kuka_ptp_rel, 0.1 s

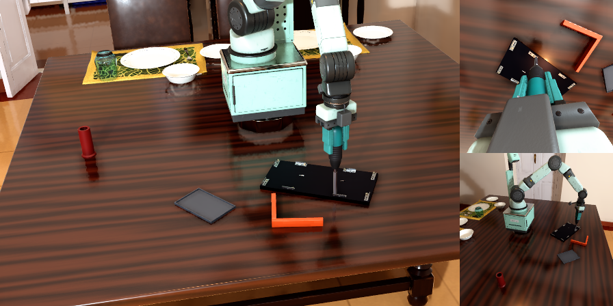R joints -25 48 -17 91 18 43 -18, 524 96 162, 1 0 -100, 31 -95 0, 35. Camera 1885 -324 947, -87 9 -49, 14 99 -6

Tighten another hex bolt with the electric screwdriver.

PTP_REL {A1 0.12, A2 0.05, A3 0.03, A4 -0.01, A5 0.00, A6 -0.05, A7 -0.10}
GRIP(25.2)
